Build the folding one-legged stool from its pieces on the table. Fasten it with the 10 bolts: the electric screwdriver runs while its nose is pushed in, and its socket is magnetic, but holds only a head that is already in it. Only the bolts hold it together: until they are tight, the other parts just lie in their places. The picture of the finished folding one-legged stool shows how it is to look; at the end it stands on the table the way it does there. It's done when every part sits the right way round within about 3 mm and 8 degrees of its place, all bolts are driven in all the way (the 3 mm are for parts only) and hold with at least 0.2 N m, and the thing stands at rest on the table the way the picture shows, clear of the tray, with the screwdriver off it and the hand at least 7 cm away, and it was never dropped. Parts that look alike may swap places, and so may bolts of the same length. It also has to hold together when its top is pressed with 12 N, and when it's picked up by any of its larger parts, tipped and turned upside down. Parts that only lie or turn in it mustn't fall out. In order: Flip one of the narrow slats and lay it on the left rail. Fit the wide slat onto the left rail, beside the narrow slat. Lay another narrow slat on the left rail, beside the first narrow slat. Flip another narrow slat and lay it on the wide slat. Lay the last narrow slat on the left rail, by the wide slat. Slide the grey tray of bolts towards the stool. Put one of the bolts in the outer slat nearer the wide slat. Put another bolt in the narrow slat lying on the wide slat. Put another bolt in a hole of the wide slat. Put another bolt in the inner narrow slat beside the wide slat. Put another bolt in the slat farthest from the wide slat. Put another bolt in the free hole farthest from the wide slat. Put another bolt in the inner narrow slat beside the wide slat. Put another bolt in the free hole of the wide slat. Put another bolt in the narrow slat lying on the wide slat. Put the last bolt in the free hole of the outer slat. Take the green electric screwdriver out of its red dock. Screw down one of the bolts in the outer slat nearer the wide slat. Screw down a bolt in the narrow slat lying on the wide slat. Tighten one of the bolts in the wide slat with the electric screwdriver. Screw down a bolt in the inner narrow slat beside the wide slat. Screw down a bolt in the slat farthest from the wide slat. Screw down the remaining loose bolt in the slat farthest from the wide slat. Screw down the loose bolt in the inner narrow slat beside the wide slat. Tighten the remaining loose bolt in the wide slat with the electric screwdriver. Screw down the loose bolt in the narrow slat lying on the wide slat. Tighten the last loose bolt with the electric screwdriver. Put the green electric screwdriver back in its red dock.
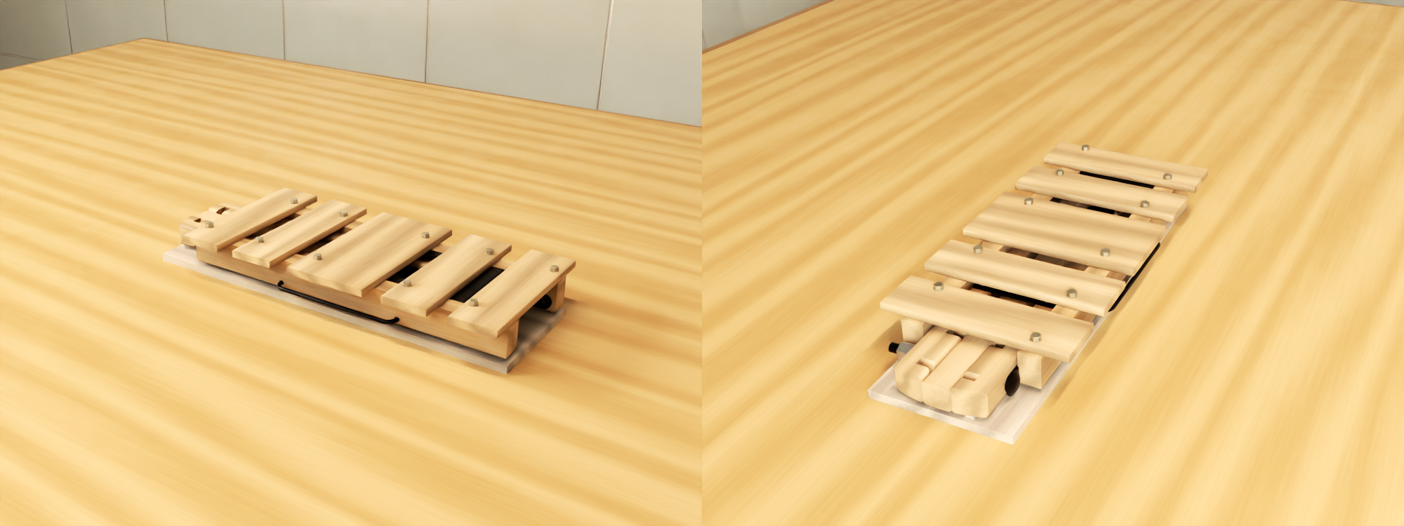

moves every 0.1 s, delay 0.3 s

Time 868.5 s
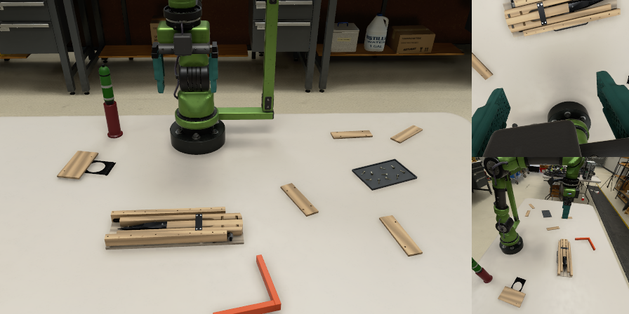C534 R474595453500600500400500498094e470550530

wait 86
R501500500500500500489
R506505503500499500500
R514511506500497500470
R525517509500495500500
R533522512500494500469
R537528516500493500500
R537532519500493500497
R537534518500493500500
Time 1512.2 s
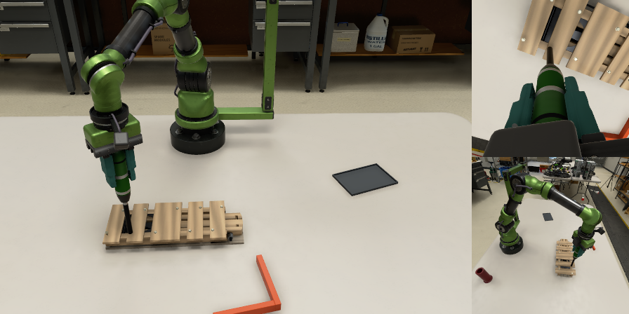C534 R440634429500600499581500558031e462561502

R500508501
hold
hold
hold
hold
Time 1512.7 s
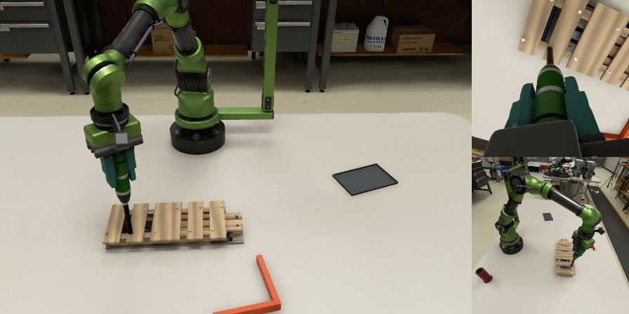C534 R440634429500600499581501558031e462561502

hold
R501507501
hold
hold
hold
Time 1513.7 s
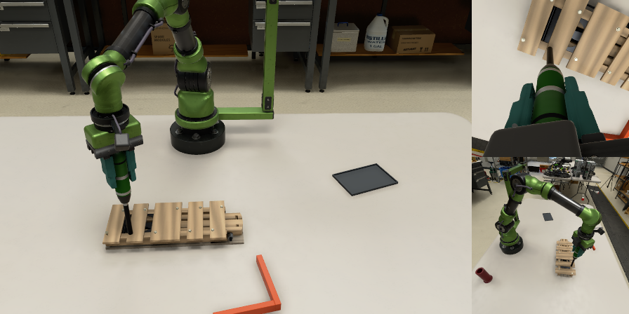C534 R440635429500600499581501558031e462561502

hold
R500505501
R500501500
R499497499
R499496499501497500500
R500495500500496500500
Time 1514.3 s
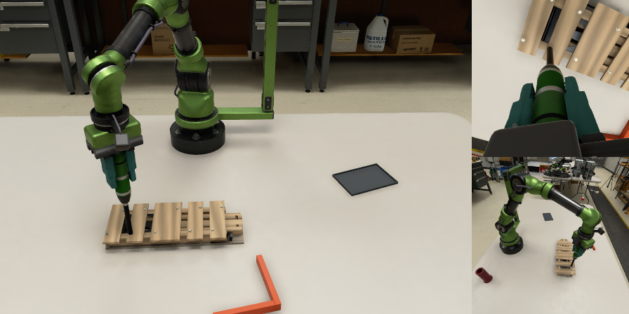C534 R440635429500600499581501558031e462561502

R500490500500497500500
R498486499
R488491499500501500500
R481498500500503501500
R481500501500503500500
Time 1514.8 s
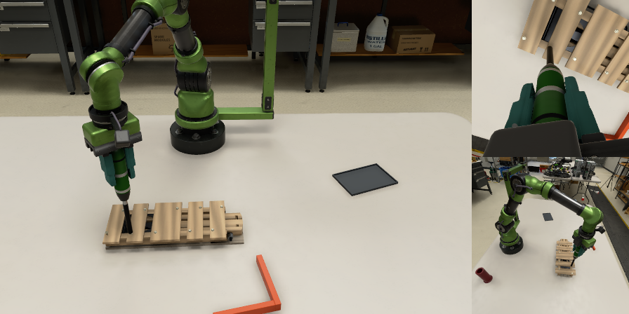C534 R440632429500600500579500561031e462561502

R487499502500502500500
R492498502
hold
R499499500
hold
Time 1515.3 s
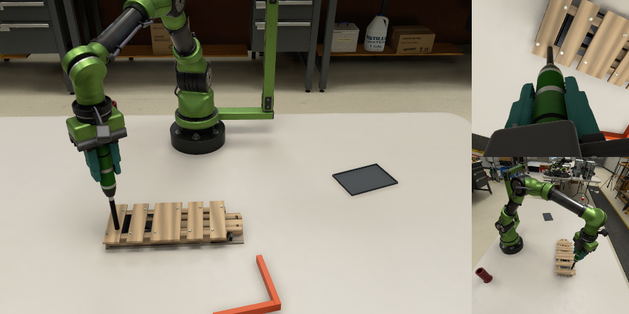C534 R433630429500600500581500559031e460562501

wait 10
R498499499
R492499498
R487500497500501500500
R489502497
R494503498
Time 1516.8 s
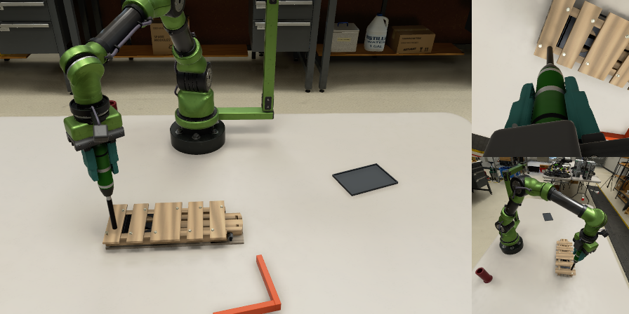C534 R432630429500600500581500559031e459562501

R497503499
R499502500
R500502500
R501502500
R501503501
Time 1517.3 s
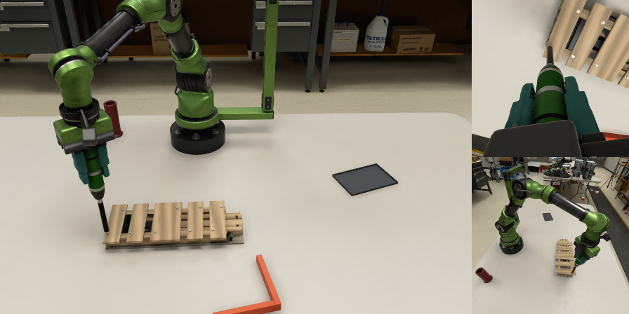C534 R427631428500600500582500558031e457564499

R500504502
R500505501
R500506501
R500507501
hold
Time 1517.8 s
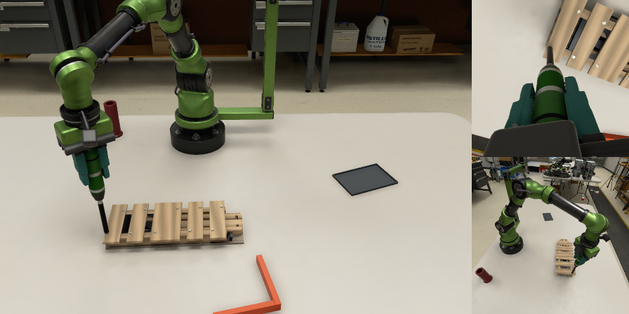C534 R427632428500600500581500558031e457563499

R500506501
hold
hold
hold
hold
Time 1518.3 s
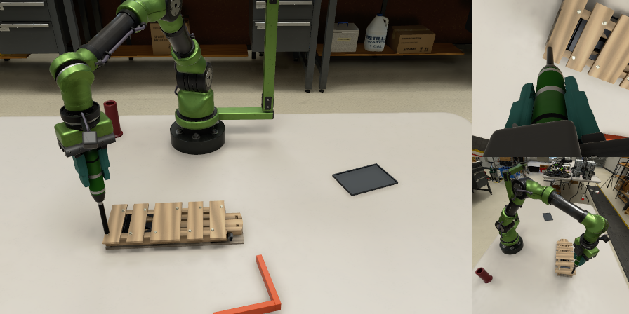C534 R427633428500600500581500558031e457563499

hold
R500505501
hold
hold
hold
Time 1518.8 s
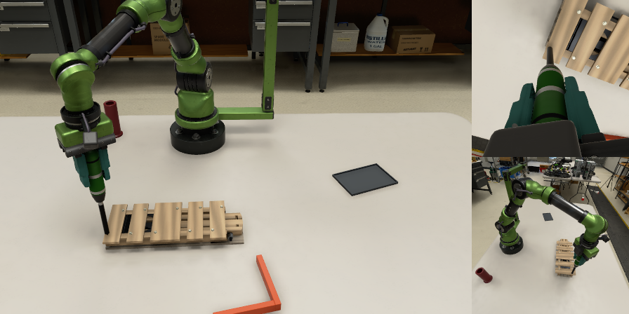C534 R428633428500600500581500558031e458563499

hold
hold
R500505501
R500507501
R500509501
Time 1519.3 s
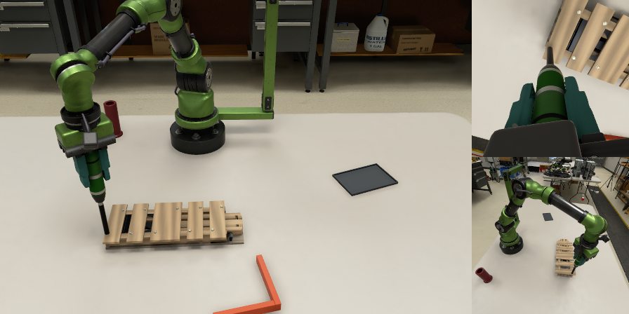C534 R427634428500600500581500558031e457563499

hold
hold
R500508501
hold
hold
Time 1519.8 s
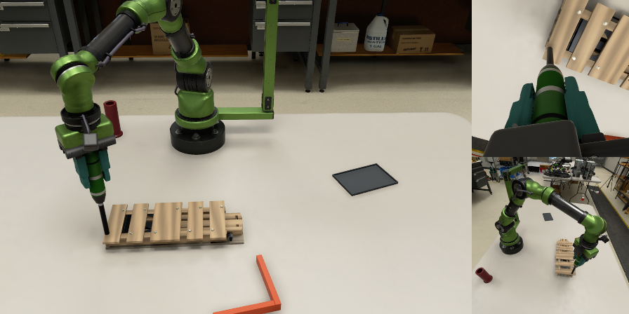C534 R427634428500600500581500558031e457564499

hold
hold
hold
hold
hold
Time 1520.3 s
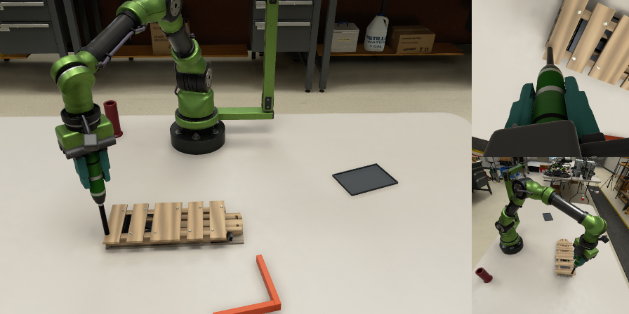C534 R427634428500600500581500558031e457564499

hold
R500507501
R500507500
hold
hold
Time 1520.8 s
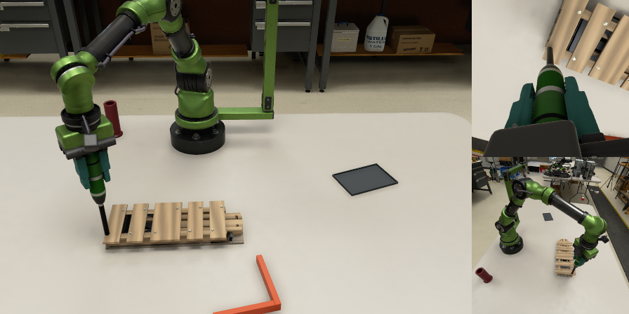C534 R427634428500600500581500558031e457564499

hold
hold
hold
hold
R500507501
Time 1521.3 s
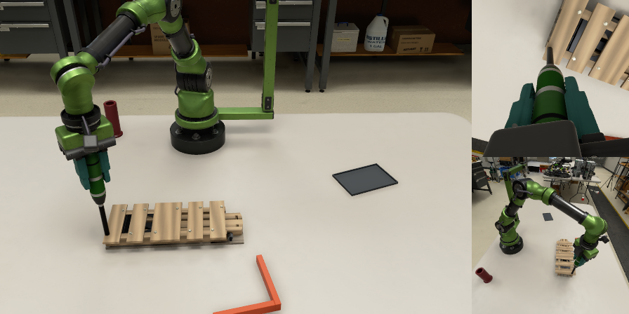C534 R427635428500600500581500558031e457564499

hold
R500507501500500500500
hold
hold
hold
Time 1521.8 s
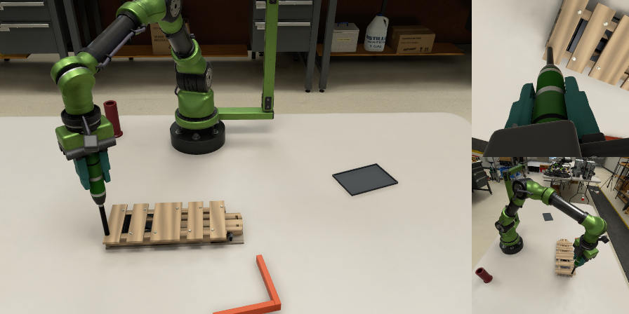C534 R428635428500600500581500558031e457564499

hold
hold
hold
hold
hold
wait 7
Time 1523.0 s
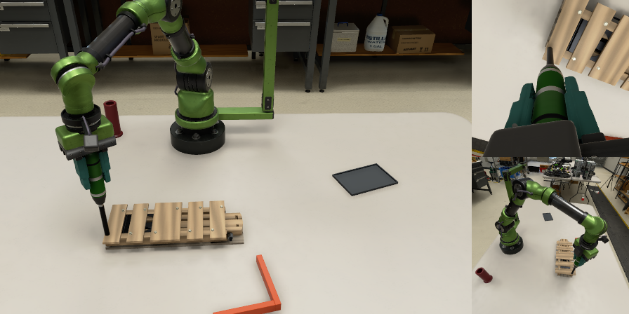C534 R428635428500600500581500558031e457564499

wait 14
R500504500
R499499499
R499496499500499500500
R499497500500496500500
R499494500
R499489500500498501500
R499482500
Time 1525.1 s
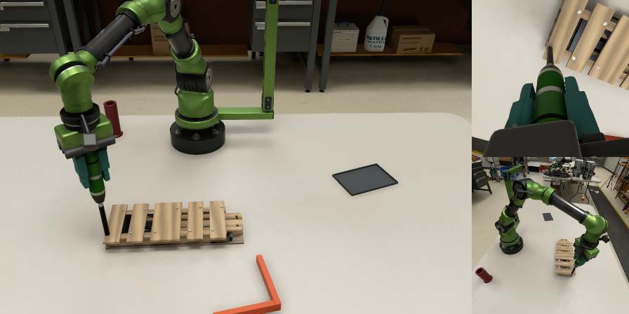C534 R427634428500600500581500559031e457564498

R500478500
R497475510
R493475525500499500500
R490477539500498499500
R490479546500497499500
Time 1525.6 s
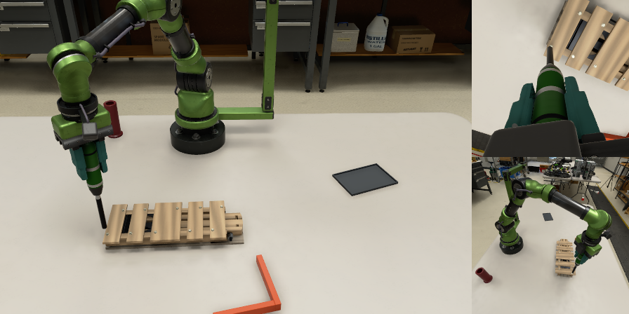C534 R427627428499600500579500562031e457563499

R490480550500497500500
R489480551500497500500
R486483552501497500500
R484486553501496500500
R482487553501496500500
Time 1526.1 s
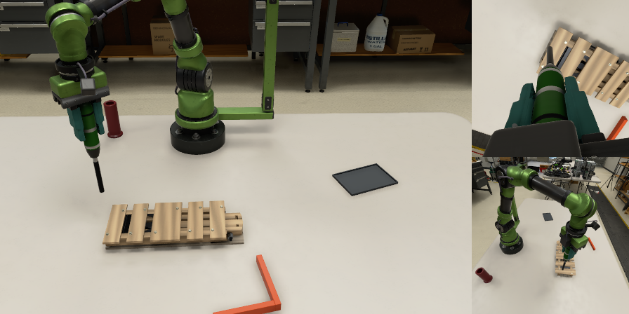C534 R423616448500600499576501565031e460554516

R480487551501497500500
R478490549501497500500
R478493548500497500500
R477494548500497500500
R477495548501497500500
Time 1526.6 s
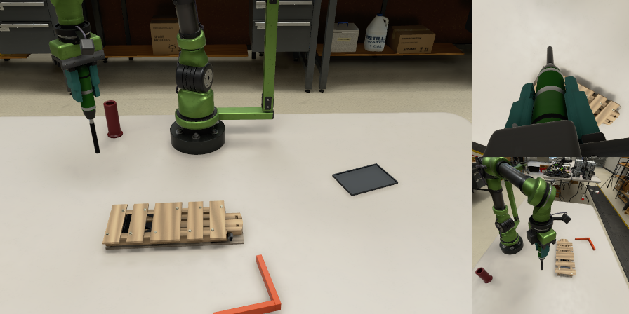C534 R414608475500600500572500569031e464549535

R477496548501497500500
R477497549500497500500
R481498550500497500500
R487501552500497500500
R495503554501497500500
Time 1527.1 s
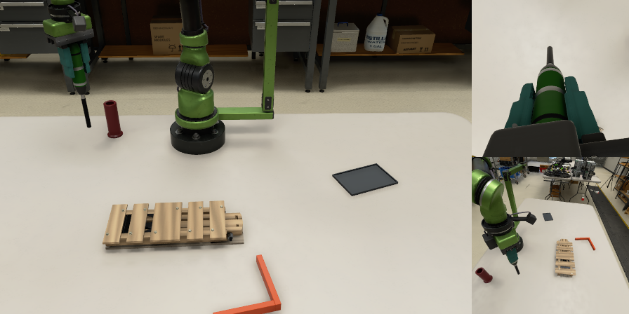C534 R402605501500600500568500573031e467549544

R501504555501497500500
R507504554500497500500
R511505553500498500500
R512504547501498500500
R512504539501498500500
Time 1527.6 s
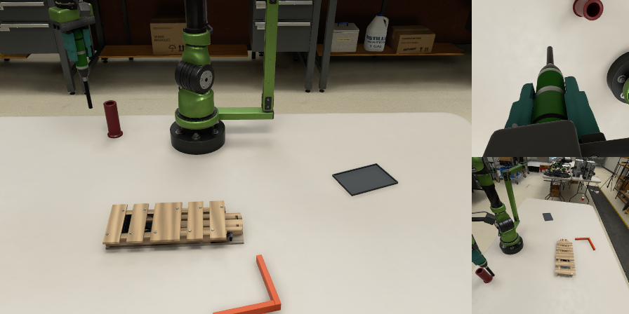C534 R397606529500600500564500577031e471549552

R508507526
R503513512
R500518503
R499519500
R500518499
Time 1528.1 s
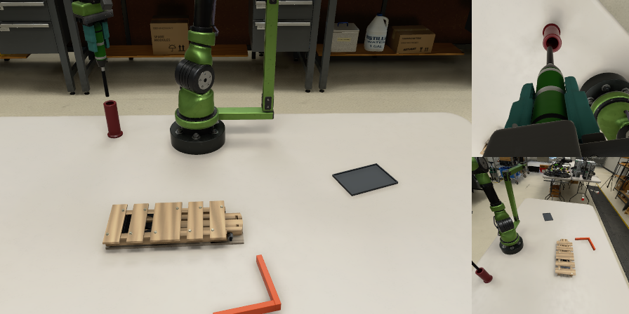C534 R403610551499600500561500579031e480551561

R500517499
R500518500
R500520501
R500523500
R500526500
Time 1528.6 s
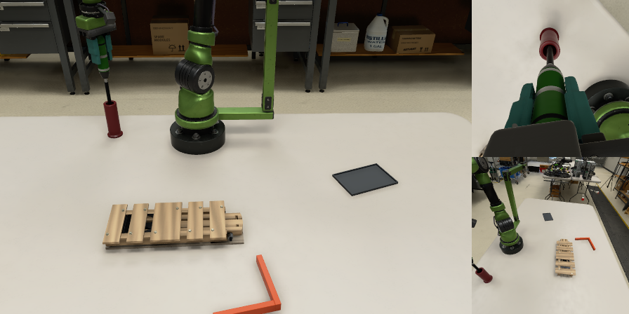C534 R403620552500600501561500579031e479551561

R500527500
R500525499
R500521499
R499515500
R499510500
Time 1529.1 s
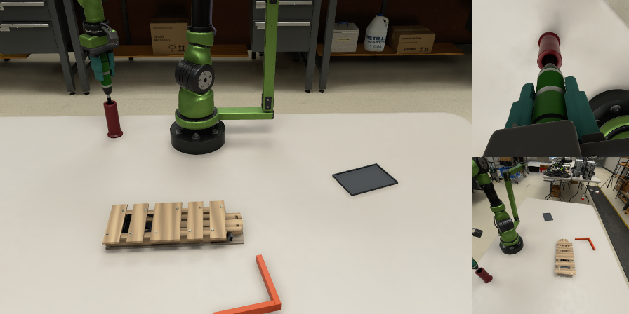C534 R403633552500600500561500579031e476550558

R499506500
R500504500
R500502500
R499501500
hold
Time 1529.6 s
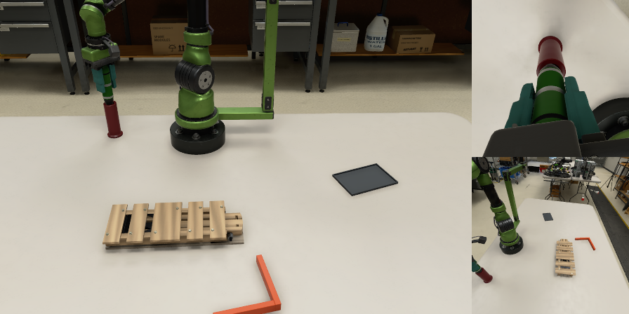C534 R402641552500600500561500579031e472549555

R499500500
hold
hold
R499500500500500500519
hold
hold
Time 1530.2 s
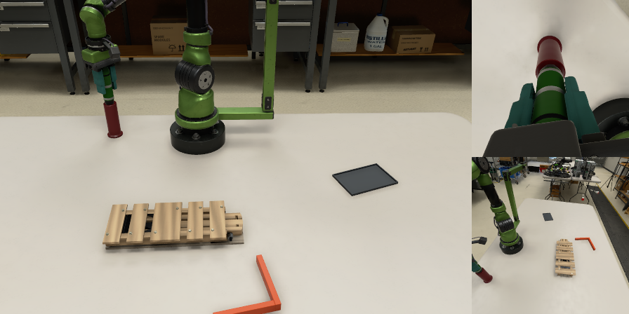C534 R402642552500600501561499579031e472549554

hold
hold
hold
R504500498
R510498493
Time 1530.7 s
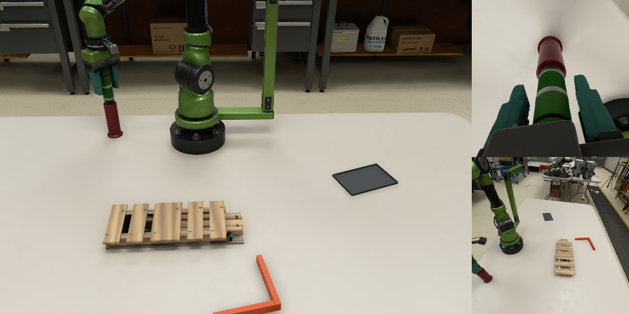C534 R402642552500600501561499579050e471549554

R515496487
R519495482
R519496484
R515497489
R510499494499500500500
hold
